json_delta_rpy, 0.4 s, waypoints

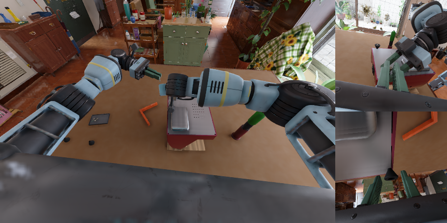R 593 46 210, 67 18 -72, -26 97 0, 42. L 611 103 282, -25 -94 -21, -97 26 0, 8. Base. Camera 157 8 604, 60 6 -79, 11 -99 0

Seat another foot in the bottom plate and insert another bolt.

{"right": {"position": {"x": -18.9, "y": -4.8, "z": 19.8}}, "left": {"position": {"x": -5.8, "y": -20.4, "z": -17.6}, "grip": 0.06}, "base": {"forward": 0.0, "left": -0.1, "turn_left": 0.0}}
